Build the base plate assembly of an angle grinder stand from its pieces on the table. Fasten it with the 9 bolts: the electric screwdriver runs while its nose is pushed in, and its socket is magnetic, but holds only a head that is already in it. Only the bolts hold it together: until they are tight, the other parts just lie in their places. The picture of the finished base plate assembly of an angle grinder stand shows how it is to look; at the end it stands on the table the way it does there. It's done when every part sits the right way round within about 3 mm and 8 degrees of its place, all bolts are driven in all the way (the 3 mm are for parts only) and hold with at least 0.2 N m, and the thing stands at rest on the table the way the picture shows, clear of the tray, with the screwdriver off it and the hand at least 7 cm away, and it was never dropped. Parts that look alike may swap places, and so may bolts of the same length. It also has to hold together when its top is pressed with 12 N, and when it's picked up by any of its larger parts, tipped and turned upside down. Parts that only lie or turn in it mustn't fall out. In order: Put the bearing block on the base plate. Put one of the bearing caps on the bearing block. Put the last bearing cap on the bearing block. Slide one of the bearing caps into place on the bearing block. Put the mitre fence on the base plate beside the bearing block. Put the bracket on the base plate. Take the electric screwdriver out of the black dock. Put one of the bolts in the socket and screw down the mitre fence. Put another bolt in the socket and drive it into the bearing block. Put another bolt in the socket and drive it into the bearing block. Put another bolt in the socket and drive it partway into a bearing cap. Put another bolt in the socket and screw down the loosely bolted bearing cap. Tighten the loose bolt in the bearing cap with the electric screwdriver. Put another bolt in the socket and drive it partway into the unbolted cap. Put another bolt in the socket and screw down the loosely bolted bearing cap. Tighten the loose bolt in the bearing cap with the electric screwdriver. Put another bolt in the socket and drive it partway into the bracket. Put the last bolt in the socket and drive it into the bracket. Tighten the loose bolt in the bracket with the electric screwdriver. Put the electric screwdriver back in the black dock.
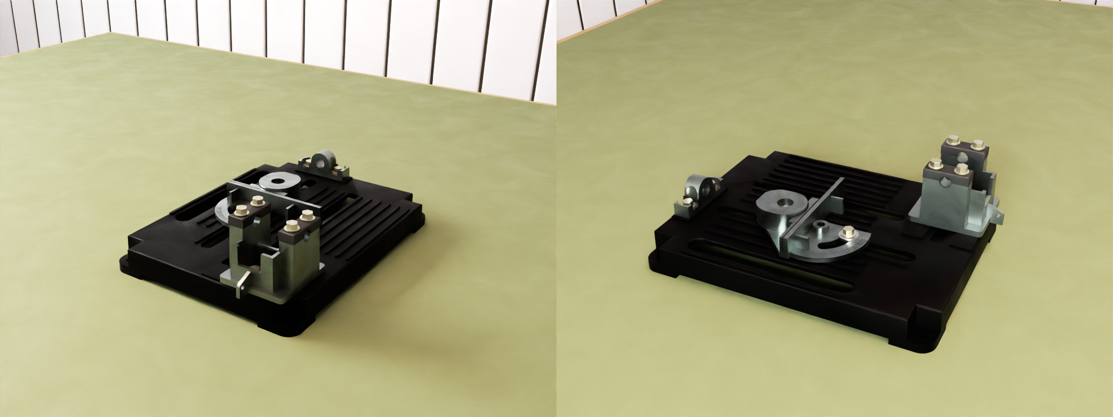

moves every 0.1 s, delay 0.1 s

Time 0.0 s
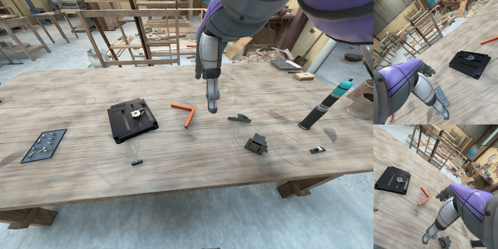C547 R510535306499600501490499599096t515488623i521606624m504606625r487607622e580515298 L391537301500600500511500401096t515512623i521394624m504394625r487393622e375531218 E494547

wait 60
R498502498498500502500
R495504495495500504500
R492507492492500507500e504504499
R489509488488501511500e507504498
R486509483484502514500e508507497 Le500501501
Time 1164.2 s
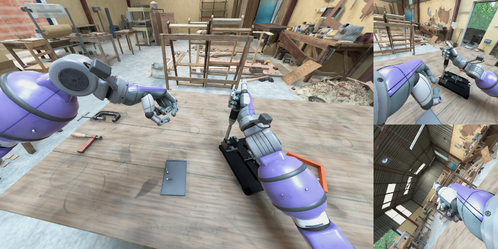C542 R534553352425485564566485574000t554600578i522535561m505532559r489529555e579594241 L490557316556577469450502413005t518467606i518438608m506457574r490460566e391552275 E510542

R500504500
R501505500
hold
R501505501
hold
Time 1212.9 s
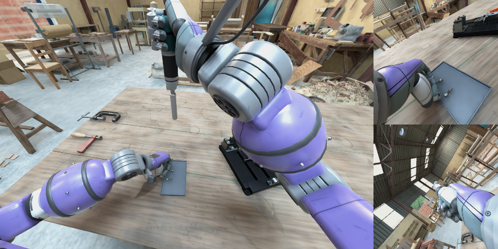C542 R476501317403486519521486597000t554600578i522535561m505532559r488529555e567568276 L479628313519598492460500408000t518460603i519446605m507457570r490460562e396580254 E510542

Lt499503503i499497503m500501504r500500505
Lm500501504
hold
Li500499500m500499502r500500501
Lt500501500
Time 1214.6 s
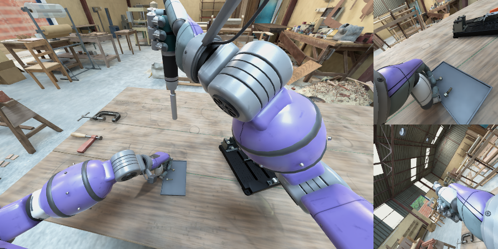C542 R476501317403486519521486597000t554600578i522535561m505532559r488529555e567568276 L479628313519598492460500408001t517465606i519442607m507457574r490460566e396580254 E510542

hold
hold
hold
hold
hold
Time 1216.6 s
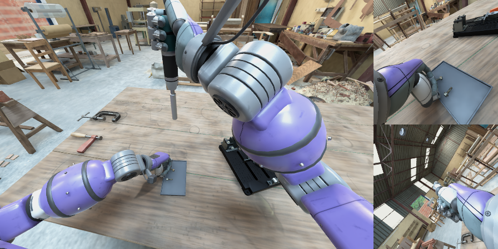C542 R476501317403486519521486597000t554600578i522535561m505532559r488529555e567568276 L479629313519598492460500408000t518458605i519447606m507456564r490458556e396580254 E510542

Lt501495498i501504498m500499499
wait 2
Li501505498
L500499500i500504498
L500497500t500496498i500504498
L500494499
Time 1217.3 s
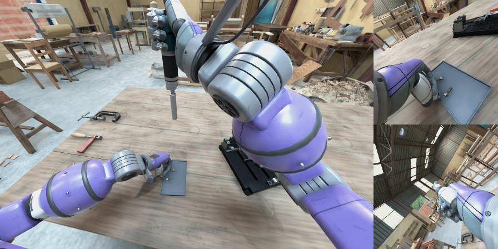C542 R476501317403486519521486597000t554600578i522535561m505532559r488529555e567568276 L479628313519598492460500408000t518459606i519448607m507455562r490456555e396580254 E510542

L500490499
L500488499
L499487500i501503499
L499488500
L500492500
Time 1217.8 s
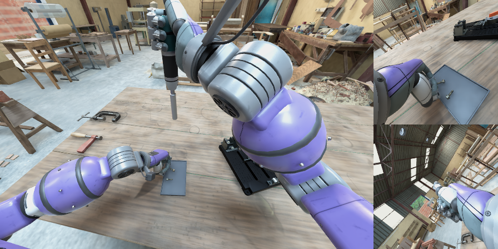C542 R476501317403486519521486597000t554600578i522535561m505532559r488529555e567568276 L479623313519598492460500408000t518459606i519448607m507455562r490456555e395578255 E510542

Lr500501501
hold
Lm500500501
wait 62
R504498500 L500498501500501500500
R514496500499500499500 L501491503500505500500
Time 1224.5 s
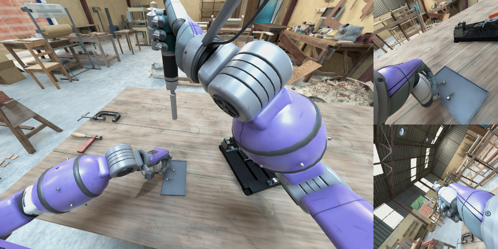C542 R476501317403486519521486597000t554600578i522535561m505532559r488529555e567568276 L479621313519598492460500408000t518459606i520448607m507455563r490457556e394577256 E510542

R526493500 L502482507500510500500
R538490499499500500500 L504472511500516500500
R545487495e542488486 L505464514500521500500
R546487490 L506458516500526500500
R542487487501500499500 L505454517500529500500
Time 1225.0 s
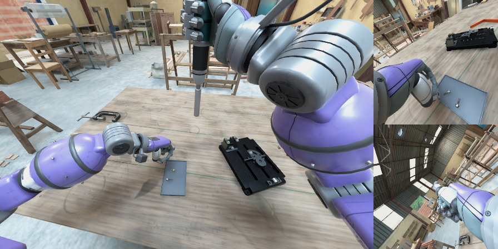C542 R494497316403485519521487597000t554600578i522535561m505532559r488529554e580565272 L480608318516598487437500423000t518459606i520448607m507455563r490457556e394571264 E510542

R531491489e532489481 L505455516499529500500
R520494493501499499500 L505455516499530500500
R509497497501499499500 L506457515500530500500
L506460513500530500500
L506461513500530500500
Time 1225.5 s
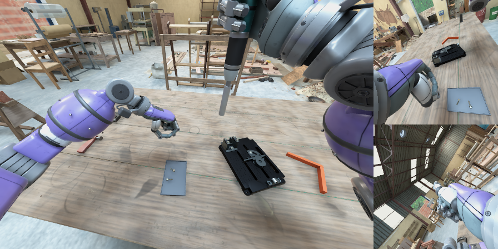C542 R506494312403486519521485597000t554600578i522535561m505532559r488529554e595561264 L483585326506598481406500467000t518459606i520448607m507455563r490457556e403563282 E510542

L507464512500530500500
L507467510500530500500
L507469508500530500500
L506472506500530500500e530466524
L506476505500530501500t500497498e525459520
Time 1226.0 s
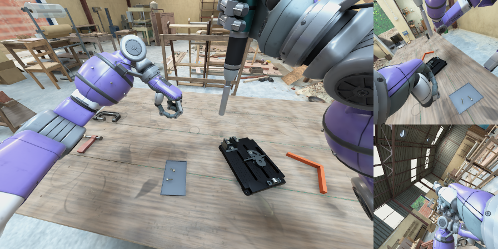C542 R506494312403486518521485597000t554600578i522535561m505532559r488529554e595561264 L486567331496598480403501522000t518459606i520448607m507455563r490457556e422553298 E510542

R500499499 L505480504501529501500t500500499i500500499m500501504r500501503e525459516
L506485501500529500500t500503500i499496500m499500506r500501505e525464511
L505491499500529500500t500507501i499493501m499502508r500501505e525469508
L504498497500530500500i499494501m500501507r500501506e523473505
L505504494501530500500m500501504r500501505e519474503
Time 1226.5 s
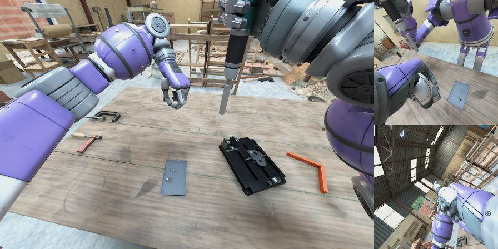C542 R506493311403486518521485597000t554600578i522535561m505532559r488529554e595561264 L488558332486598485429500571000t518463606i519442608m506456571r490459562e435532306 E510542

L504514490501529500500m500500502e514481501
L503525485500528500500e509490500
L503536481500526500500e503498500
L501546479500522500500e499506501
L500548478500518500500
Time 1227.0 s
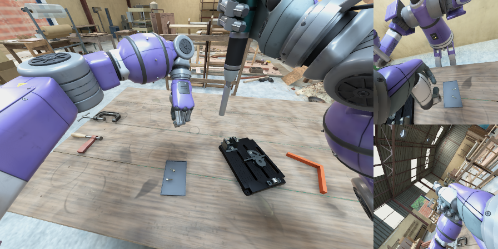C542 R506494311403486518520485597000t554600578i522535561m505532559r488529554e595561264 L490572326480598495474499596002t518466607i519440608m506457574r490459566e442525307 E510542

L499550478500514500500e495520500
L498552477500510500500
L499549479500507500500
L499548479500506499500e498523498
R500500500 L499549478500505499500
